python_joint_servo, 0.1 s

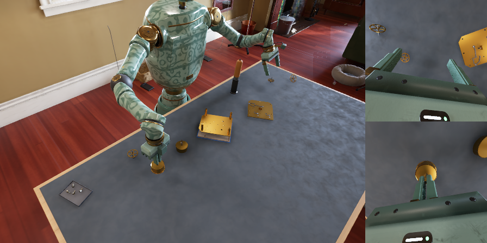R joints 68 59 -50 61 107 -113 25, 526 -547 116, -1 0 -100, -14 99 0, 5. L joints 25 48 -4 120 87 -129 69, 481 398 155, 39 13 -91, 2 -99 -13, 110. Torso joints 284. Base. Camera 1023 -867 866, -54 50 -68, 68 73 0
right.servo_j([1.183, 1.033, -0.878, 1.066, 1.871, -1.970, 0.440])
right.gripper.move(0.005)
left.servo_j([0.441, 0.844, -0.068, 2.103, 1.520, -2.259, 1.198])
left.gripper.move(0.110)
torso.move(0.284)
base.move(0.000, 0.000, 0.000)

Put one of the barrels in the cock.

right.servo_j([1.233, 1.043, -0.926, 1.204, 1.952, -2.039, 0.893])
right.gripper.move(0.000)
left.servo_j([0.440, 0.843, -0.067, 2.103, 1.520, -2.258, 1.197])
